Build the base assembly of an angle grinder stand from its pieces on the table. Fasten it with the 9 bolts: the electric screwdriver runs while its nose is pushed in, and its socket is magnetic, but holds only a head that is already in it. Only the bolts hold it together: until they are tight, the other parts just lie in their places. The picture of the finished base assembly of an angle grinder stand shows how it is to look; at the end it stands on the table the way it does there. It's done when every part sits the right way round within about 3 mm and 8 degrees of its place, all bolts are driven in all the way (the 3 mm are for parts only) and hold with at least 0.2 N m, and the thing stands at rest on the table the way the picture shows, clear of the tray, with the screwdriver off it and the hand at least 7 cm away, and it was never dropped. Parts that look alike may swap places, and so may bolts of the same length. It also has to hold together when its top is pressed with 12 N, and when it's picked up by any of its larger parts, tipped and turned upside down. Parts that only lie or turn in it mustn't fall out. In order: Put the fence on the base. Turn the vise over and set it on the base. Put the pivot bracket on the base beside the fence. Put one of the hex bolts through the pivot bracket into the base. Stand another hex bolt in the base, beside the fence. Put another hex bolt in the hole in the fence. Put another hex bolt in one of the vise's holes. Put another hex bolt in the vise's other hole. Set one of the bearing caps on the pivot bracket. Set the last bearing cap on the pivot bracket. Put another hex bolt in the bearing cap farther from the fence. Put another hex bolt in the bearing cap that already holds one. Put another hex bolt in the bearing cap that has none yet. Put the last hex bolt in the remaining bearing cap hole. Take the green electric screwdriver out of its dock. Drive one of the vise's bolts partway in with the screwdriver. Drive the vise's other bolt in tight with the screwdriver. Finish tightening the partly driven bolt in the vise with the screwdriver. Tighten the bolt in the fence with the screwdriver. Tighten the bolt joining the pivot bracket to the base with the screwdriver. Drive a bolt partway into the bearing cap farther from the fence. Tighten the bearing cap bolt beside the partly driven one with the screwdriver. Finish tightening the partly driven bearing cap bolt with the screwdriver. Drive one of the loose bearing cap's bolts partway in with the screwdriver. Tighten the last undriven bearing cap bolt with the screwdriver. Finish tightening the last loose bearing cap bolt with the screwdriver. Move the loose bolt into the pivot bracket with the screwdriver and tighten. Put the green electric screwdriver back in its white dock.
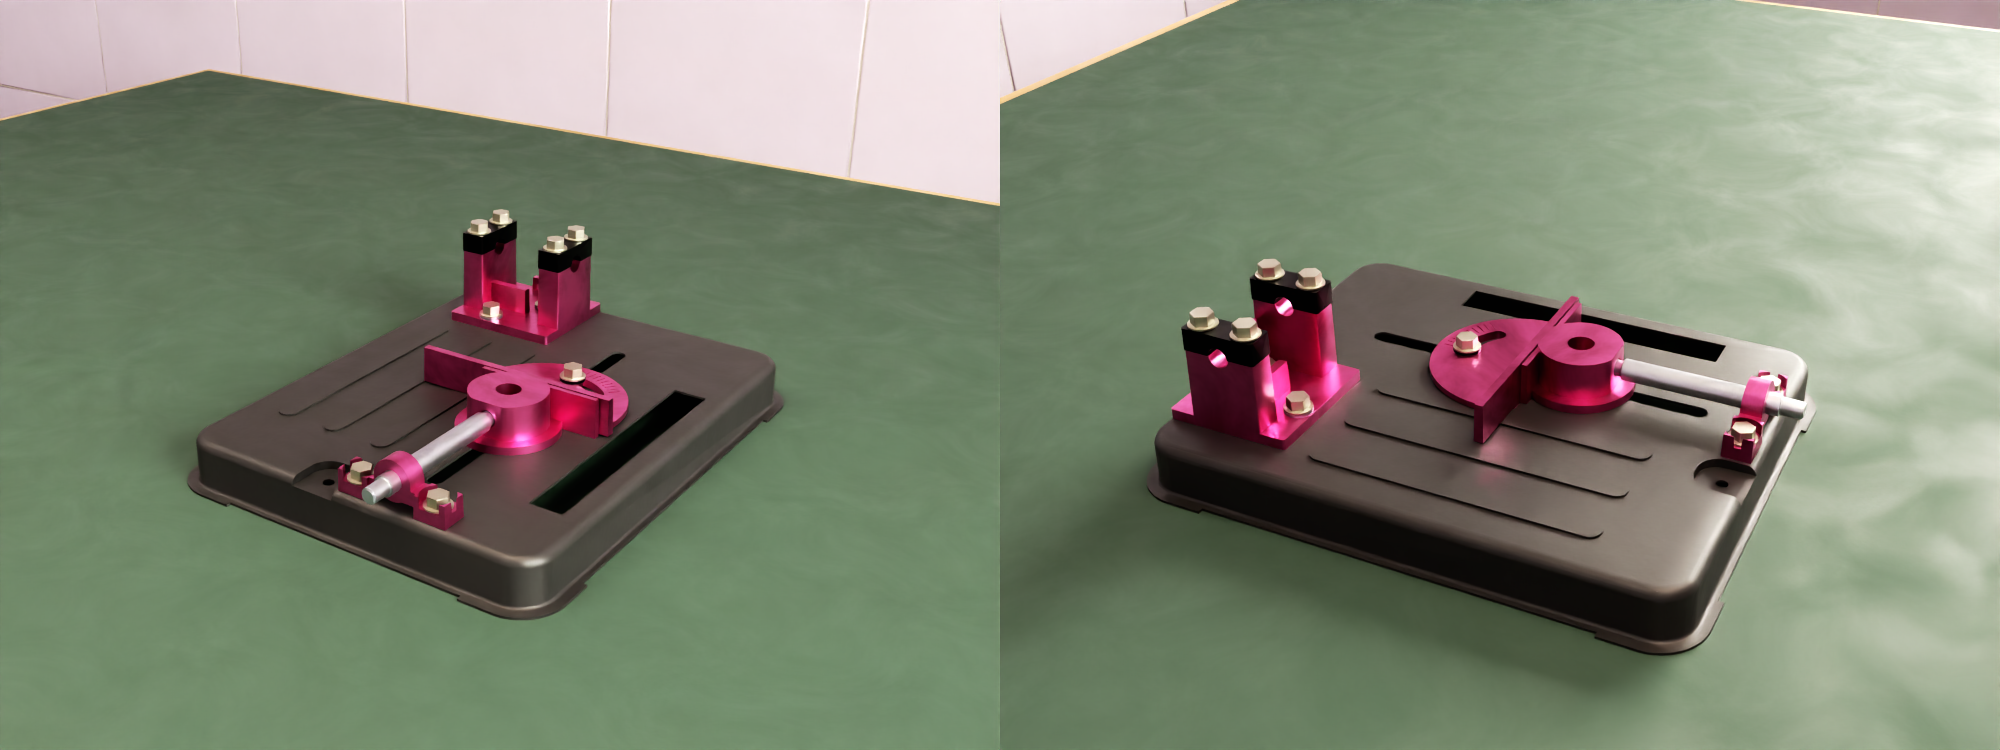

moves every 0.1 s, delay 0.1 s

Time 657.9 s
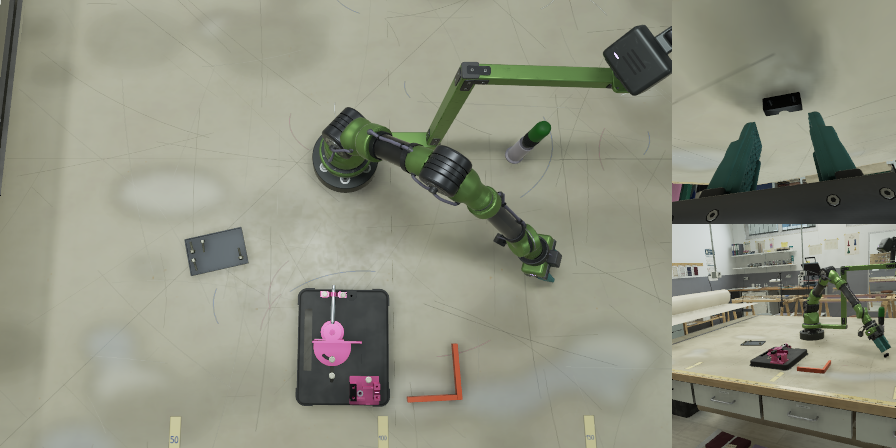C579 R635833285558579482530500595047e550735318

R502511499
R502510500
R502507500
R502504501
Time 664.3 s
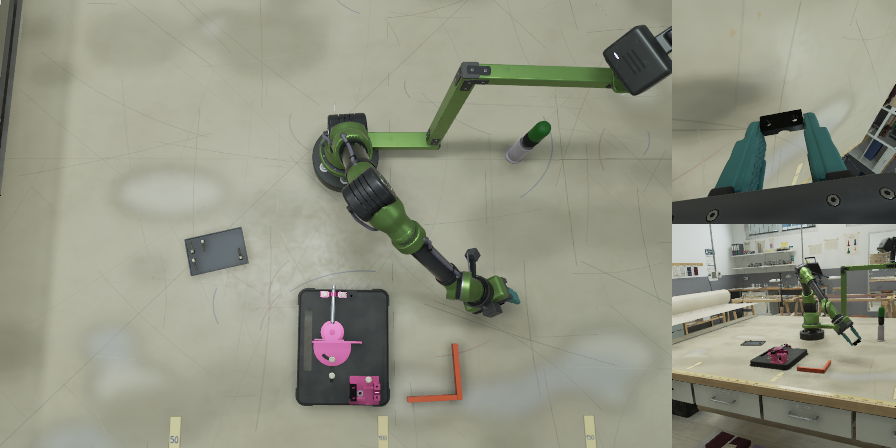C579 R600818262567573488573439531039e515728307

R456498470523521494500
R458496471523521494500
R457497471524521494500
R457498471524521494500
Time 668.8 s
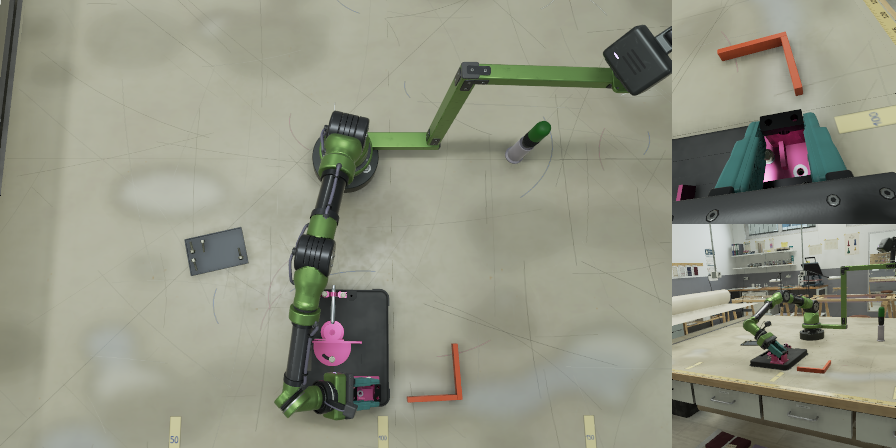C579 R524825212580560499498501400039e491763284

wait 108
R500501500500500500514
R500501500500500500509
hold
hold
hold
hold
R499499500
R498496501
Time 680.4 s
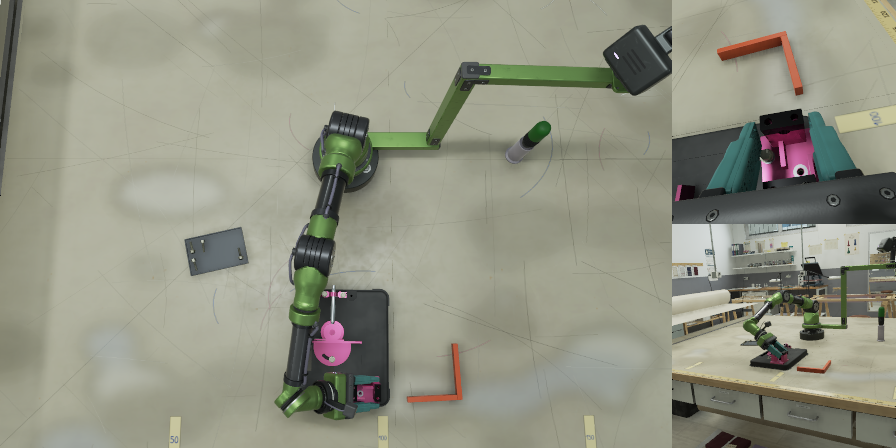C579 R524825212580560499498501400048e491763284

R495491501499500501500
R489485502499498502500
R482481505498495503500
R475477511496492506500
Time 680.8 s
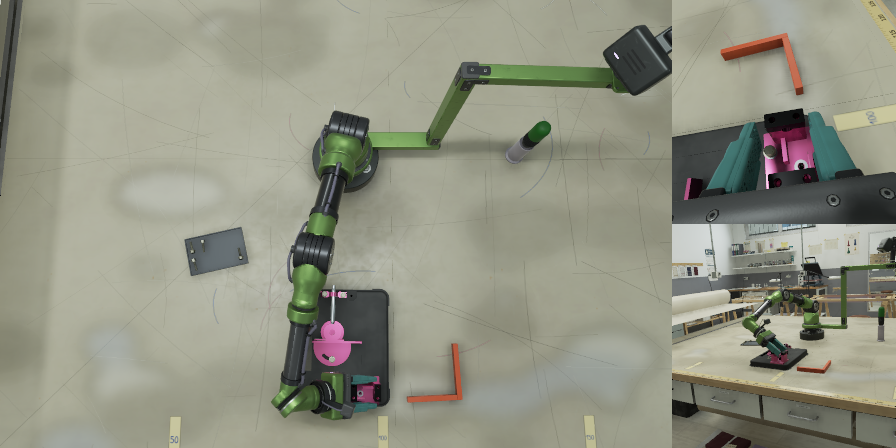C579 R522821213579561500499500400048e490761285

R468477517496488509485
R461482523495485511500
R457487528495482511500
R454491530496480511500
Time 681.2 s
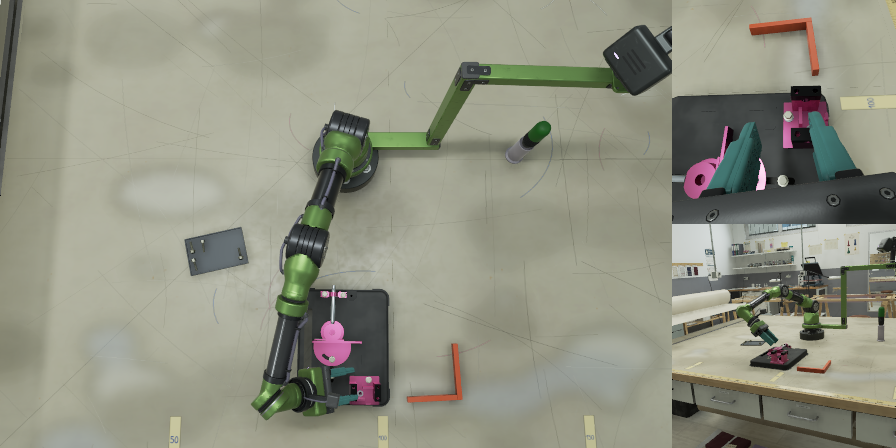C579 R508812220570571508516494401048e487754289

R453494531496479511500
R452497533497479510500
R452499535498478509500
R453501536499477509500
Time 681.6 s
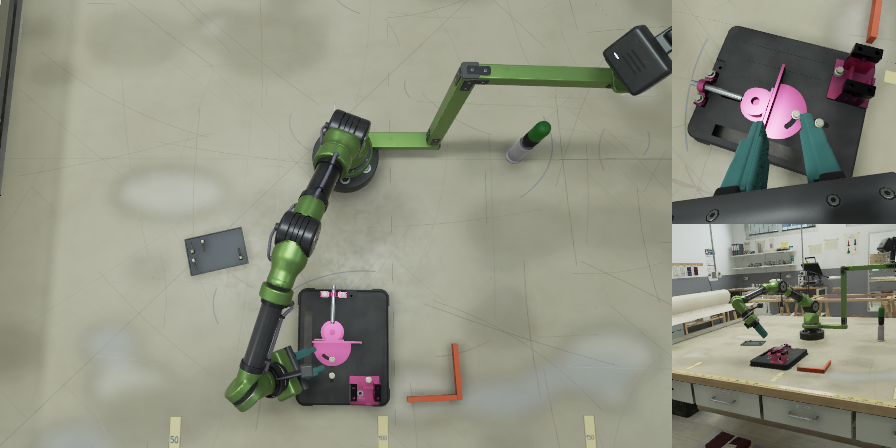C579 R485809235551583523550494413033e481748294

R455502536501477509500
R455502536502477507500
R453502536503477506500
R453503535504477506500
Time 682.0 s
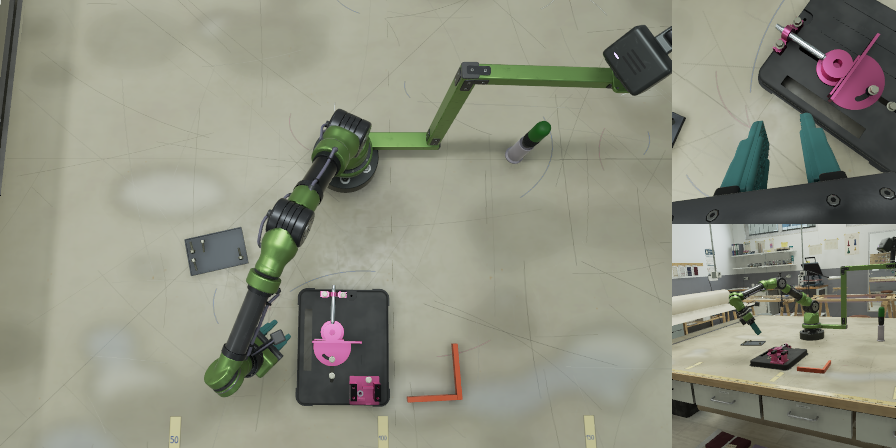C579 R467809249533587536573500432033e479744298

R454503534505477505500
R456504535507477504500
R457507536508477503500
R457511535509478502500
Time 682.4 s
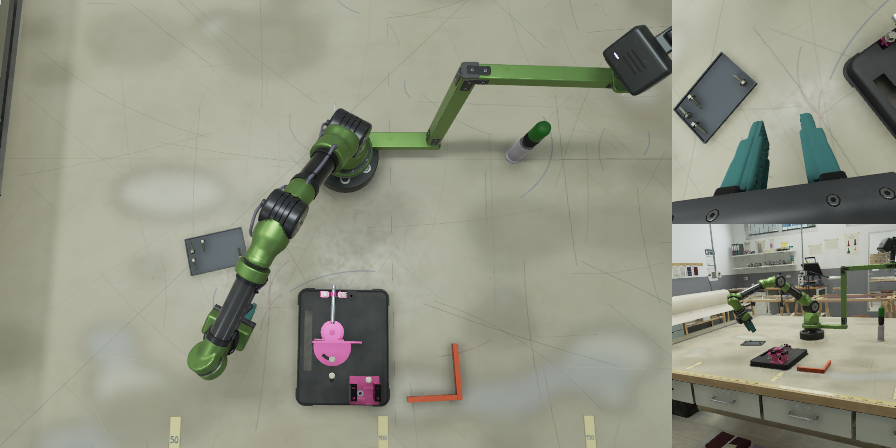C579 R445811266510585552593511465033e476741302

R457514535509479502500
R459515534510479502500
R460516533511480501500
R463520532512481500500
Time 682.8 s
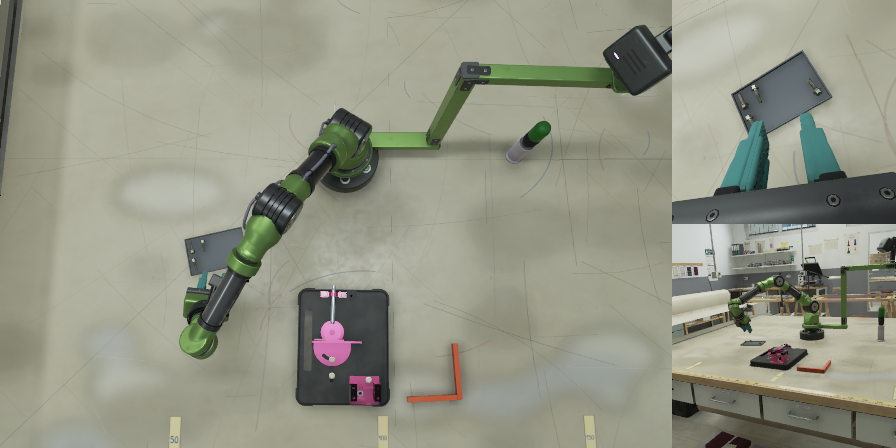C579 R428816280491578562599515495033e474741303

R468523529512483500500
R474523524510487500500
R482520518507491500500
R491515511504495500500
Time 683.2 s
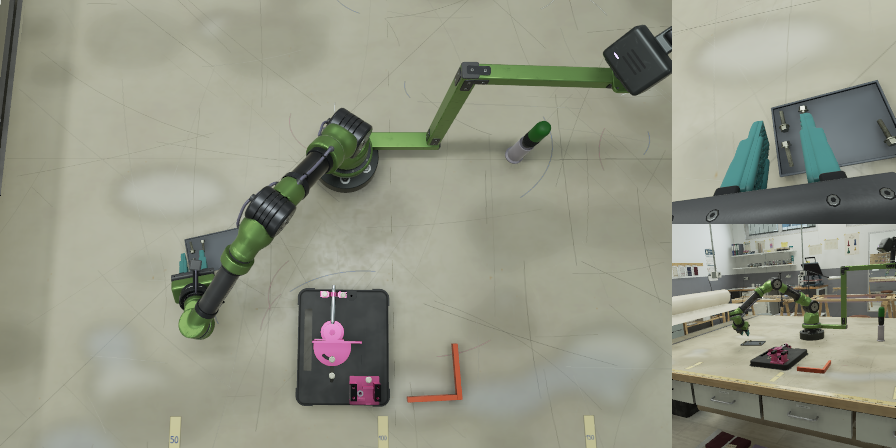C579 R413826293474565571596513524033e469746302

R496509506
R499503502500499500500
hold
R500500500
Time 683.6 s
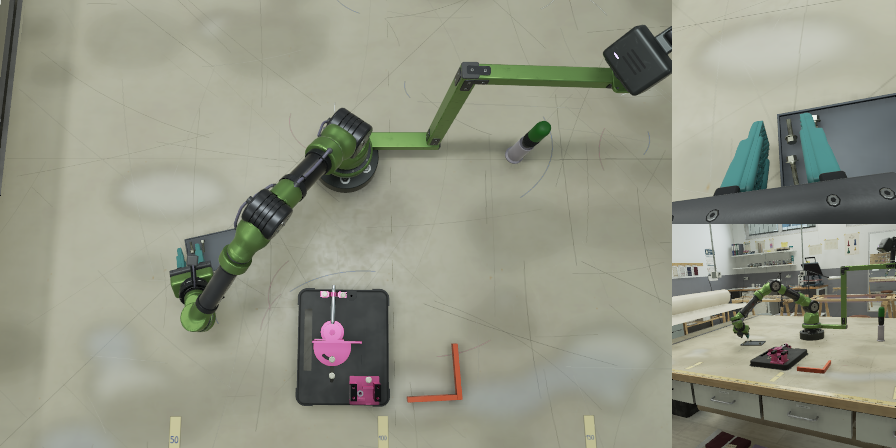C579 R411830296472564572595512527033e469747302

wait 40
R500500500500500500486
R500502500
R500504501
R499507503500501500500
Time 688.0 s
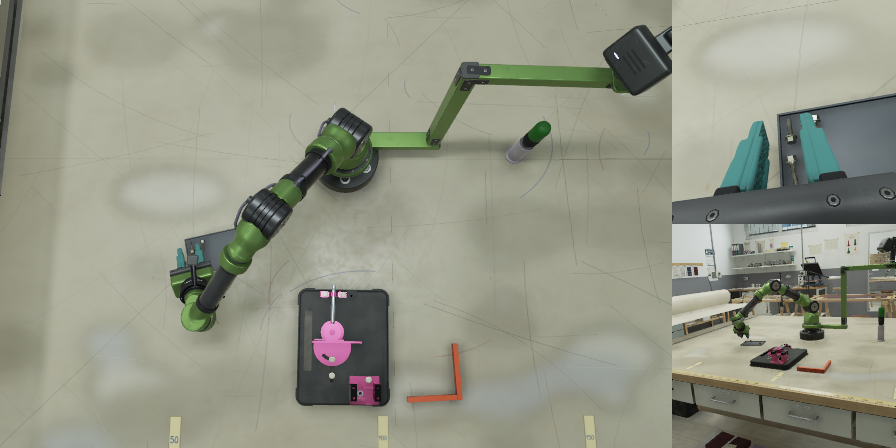C579 R411830296471564572595512527033e469747302

R499511505
R498512504e493505502
R498510504
R499507503
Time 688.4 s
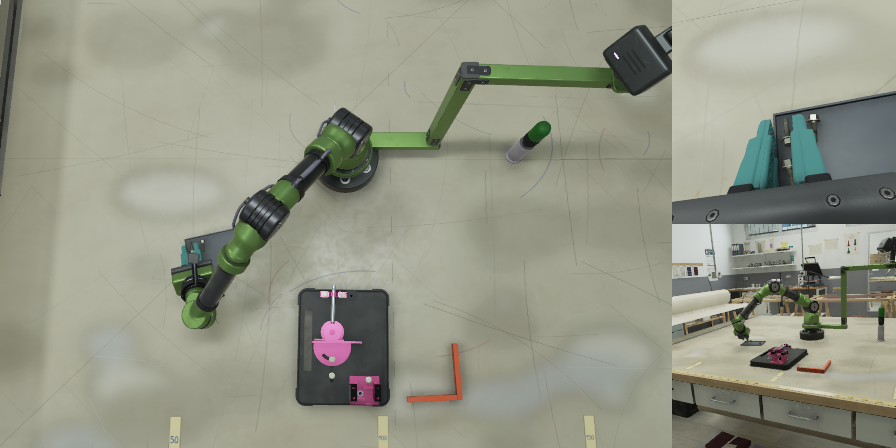C579 R410835298472564572596512526019e466750302

R500505501
R500503500
hold
hold
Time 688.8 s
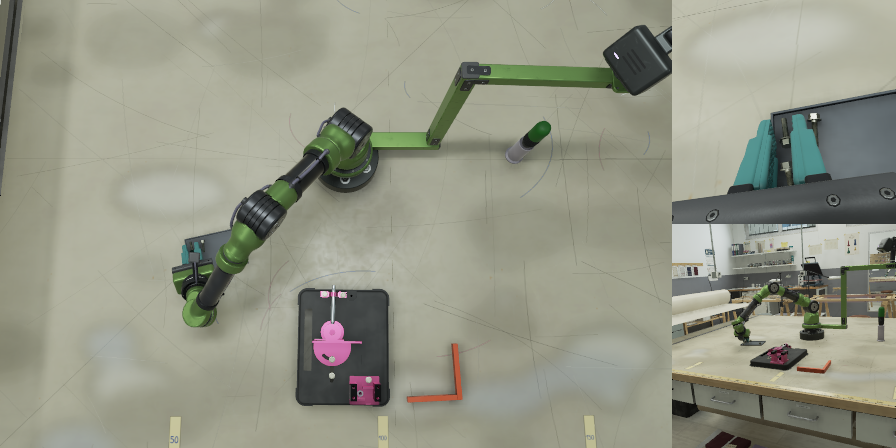C579 R410837298472564572596512526019e466750302

R500500500500500500482
hold
hold
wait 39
R500498500
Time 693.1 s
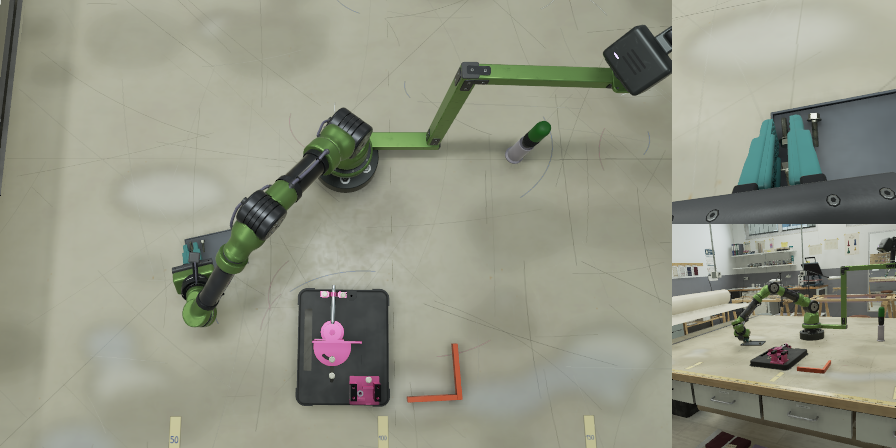C579 R410837298472564572596512526014e466750302

R500495500
R503490498498500500500
R507483495496500500500
R514477490493501500500
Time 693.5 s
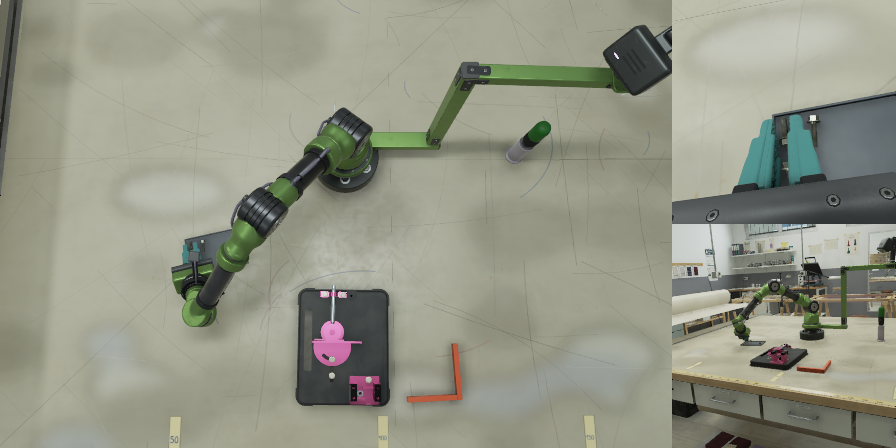C579 R412832297472566570596513526014e467746304

R521473484490502501500
R529474479488502501500
R536477475486503500500
R540480473485503500500
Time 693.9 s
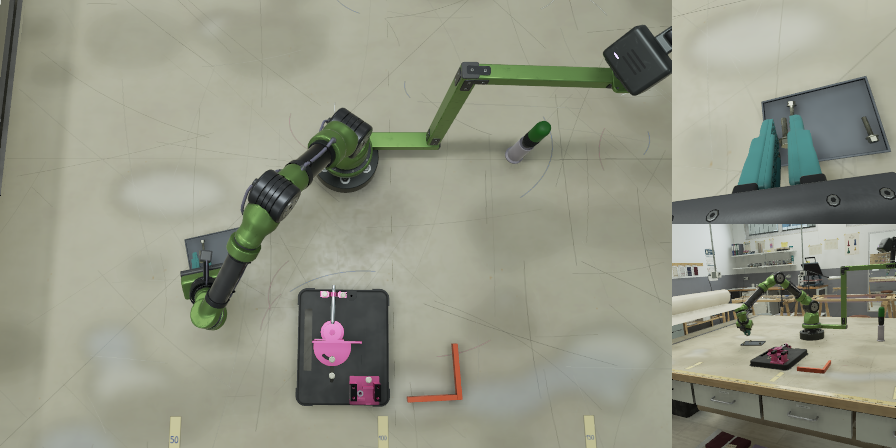C579 R424821288473577557596519520014e475734310

R543484472485503500500
R545487471485503500500
R544489471485503500500
R544491470484503500500
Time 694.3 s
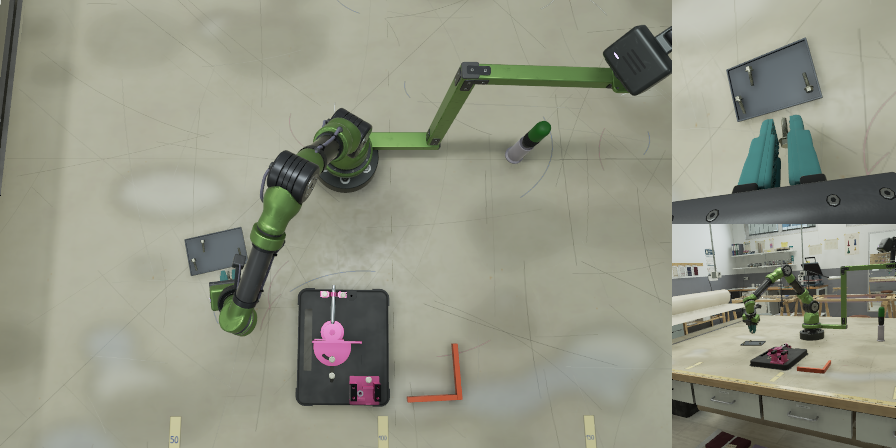C579 R443815276474588539597523511014e484725315

R544492468484504499500
R544493466485504499500
R545495465485503499500
R547496466484503499500e510495504
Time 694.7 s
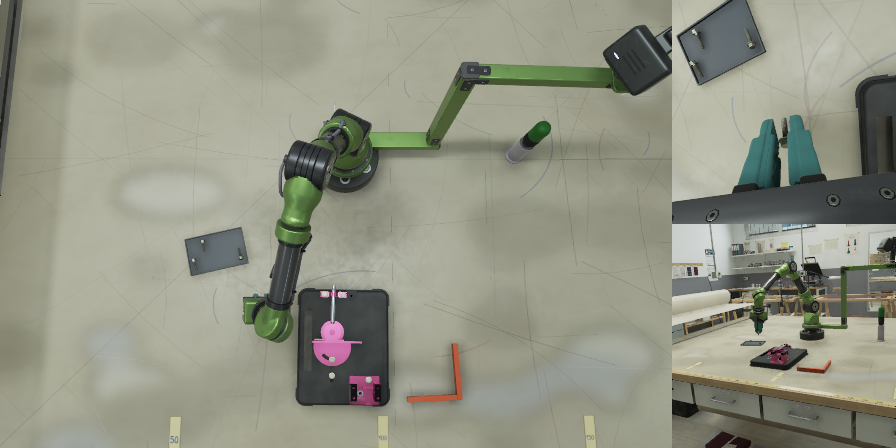C579 R463812261477595519597524500014e491721318

R547495468484504498500
R546495469484504498500
R546497468484503498500
R547498468485503497500
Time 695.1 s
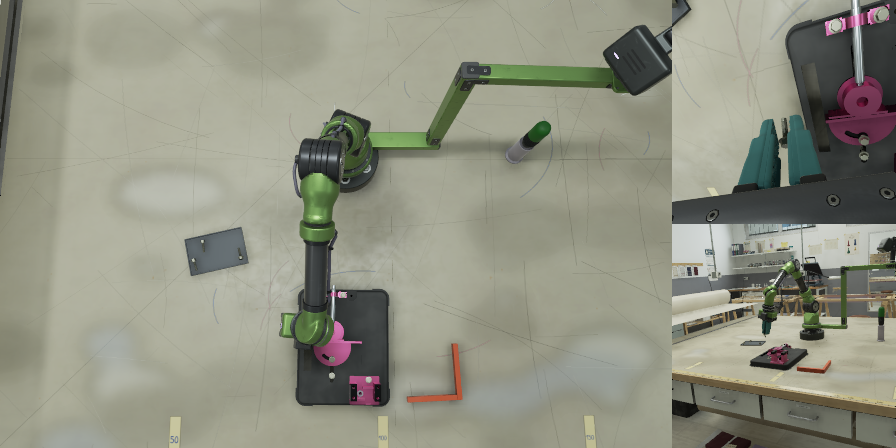C579 R484810247480598496597520490014e496720319

R547500468485504497500
R545501468484504497500
R544501468484503497500
R543501469484503497500
